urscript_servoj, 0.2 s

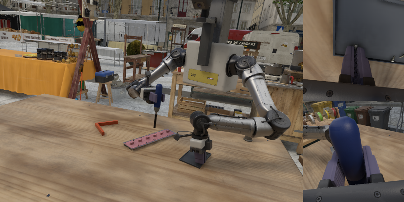R joints 43 28 -54 107 -85 23 -41, 513 40 235, 26 96 1, 96 -26 2, 32. L joints 42 44 -55 99 52 -102 144, 494 294 22, -3 17 -98, -98 -19 0, 4. Torso joints 294. Base. Camera 1240 689 501, -69 -66 -28, -71 70 9
servoj([0.7478, 0.4877, -0.9466, 1.8680, -1.4881, 0.3974, -0.7205]) # right
rq_move(169) # right
servoj([0.7383, 0.7594, -0.9570, 1.7366, 0.9037, -1.7731, 2.5206]) # left
rq_move(244) # left
set_torso([0.294])
set_base([0.000, 0.000, 0.0000])

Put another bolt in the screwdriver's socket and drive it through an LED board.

servoj([0.7499, 0.4880, -0.9480, 1.8683, -1.4914, 0.3968, -0.7161]) # right
rq_move(255) # right
servoj([0.7438, 0.7410, -0.9597, 1.7342, 0.8986, -1.7845, 2.5312]) # left
rq_move(228) # left
set_base([0.000, 0.000, -0.0004])
